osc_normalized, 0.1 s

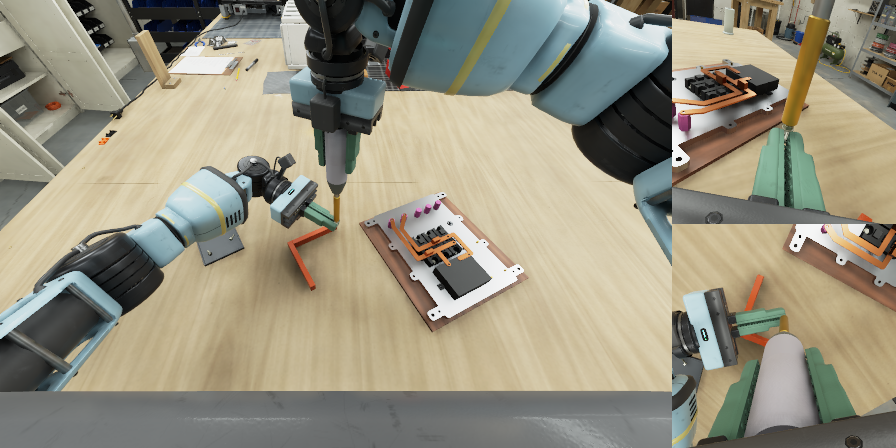R 520 -2 273, 1 0 -100, -42 -91 0, 36. L 526 8 105, -49 -85 -19, -87 50 0, 3. Base. Head 0 52. Camera 196 0 526, 61 0 -79, 0 -100 0

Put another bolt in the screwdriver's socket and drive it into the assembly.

[0.000, 0.000, 0.000, 0.000, 0.000, 0.000, 0.64, 0.003, -0.002, 0.008, 0.000, 0.000, -0.014, 0.99, 0.000, 0.000, 0.000, 0.000, 0.000]
